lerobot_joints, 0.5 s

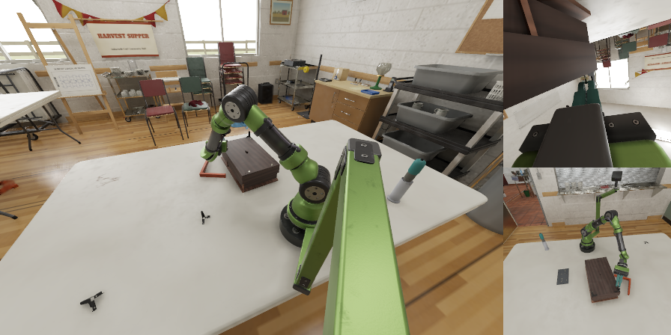R joints -7 43 -17 105 -115 63 -49, 490 -248 129, 32 -91 -26, 94 34 0, 6. Camera 16 421 561, 33 -73 -60, -91 -41 0
{"j1.pos": -6.5, "j2.pos": 43.2, "j3.pos": -16.7, "j4.pos": 104.6, "j5.pos": -115.1, "j6.pos": 63.4, "j7.pos": -49.1, "grip.pos": 6}

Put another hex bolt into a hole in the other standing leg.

{"j1.pos": -6.5, "j2.pos": 44.2, "j3.pos": -16.7, "j4.pos": 104.5, "j5.pos": -115.5, "j6.pos": 63.5, "j7.pos": -48.0, "grip.pos": 0}
